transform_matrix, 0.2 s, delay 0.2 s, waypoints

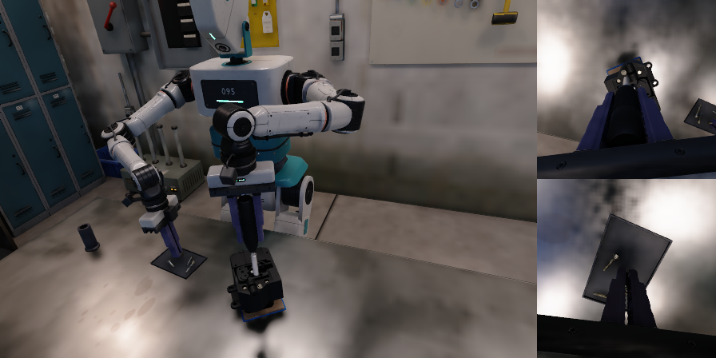R 485 -57 34, -1 12 -99, -99 -13 0, 5. L 569 266 241, 0 0 -100, 43 -91 0, 33. Base. Camera 1073 581 703, -78 -40 -48, -41 91 -9
right matrix: 0.128 -0.992 -0.013 0.485 -0.985 -0.128 0.117 -0.057 -0.118 -0.002 -0.993 0.034; gripper: 0.005
left matrix: 0.905 0.425 -0.001 0.569 0.425 -0.905 0.000 0.266 -0.001 -0.001 -1.000 0.241; gripper: 0.033
base: 0.000 0.000 0.000

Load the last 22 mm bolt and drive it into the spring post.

right matrix: 0.093 -0.995 -0.030 0.483 -0.872 -0.095 0.481 -0.035 -0.482 -0.019 -0.876 0.079; gripper: 0.006
left matrix: 0.905 0.426 0.011 0.536 0.426 -0.905 0.001 0.207 0.010 0.004 -1.000 0.288; gripper: 0.000
